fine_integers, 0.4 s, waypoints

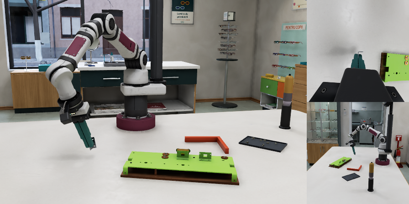R 359 -212 57, -27 30 -92, 35 92 20, 0. Camera 1318 -231 385, -95 22 -20, 23 97 1
35907,-21235,5676,-4507,-27609,-3747,18

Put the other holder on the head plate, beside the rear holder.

39561,-13928,7529,946,-29535,-8546,11
